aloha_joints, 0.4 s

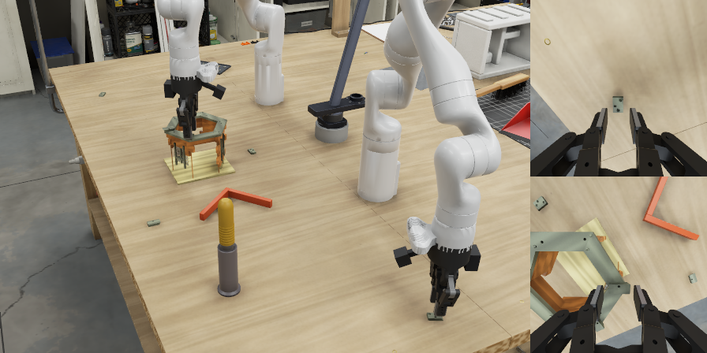R joints 36 45 -18 69 14 69 95, 468 73 162, 0 -1 -100, 52 85 -1, 40. L joints -62 40 14 104 -15 38 111, 208 760 49, 0 0 -100, -46 -89 0, 30. Camera 864 1395 827, -36 -78 -51, -91 42 0
[-1.080, 0.698, 0.242, 1.817, -0.260, 0.656, 1.946, 0.35, 0.622, 0.778, -0.314, 1.213, 0.240, 1.198, 1.652, 0.47]

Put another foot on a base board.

[-1.086, 0.740, 0.225, 1.827, -0.272, 0.603, 1.949, 0.35, 0.473, 0.631, -0.393, 1.278, 0.119, 1.154, 1.711, 0.52]
